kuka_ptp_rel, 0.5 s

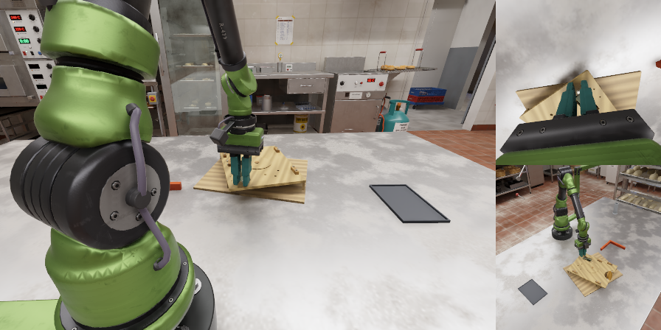R joints 28 19 8 125 -15 43 -13, 310 -120 50, 0 0 -100, 28 96 0, 13. Camera -174 -122 314, 90 -2 -43, -3 -100 -1

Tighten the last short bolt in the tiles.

PTP_REL {A1 3.38, A2 0.38, A3 3.15, A4 -0.36, A5 -1.85, A6 0.28, A7 -16.04}
